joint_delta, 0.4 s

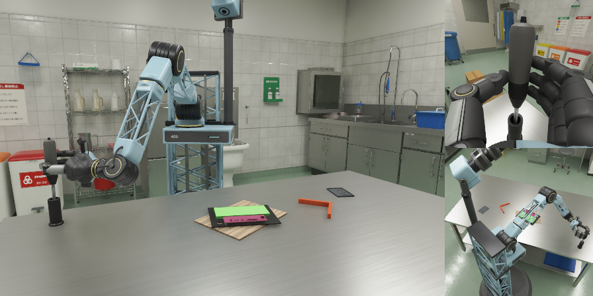R joints -3 62 -12 87 -76 87 -122, 726 -339 215, -24 -97 0, -97 24 0, 31, tips 0 -28 175, 30 27 178, 0 26 177, -30 26 178. Torso joints 504. Base. Camera 1651 323 444, -98 -9 -17, -9 100 0

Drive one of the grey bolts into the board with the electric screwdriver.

R485410535566517486461485t500529488i500485495m500484495r500483495 B500500500
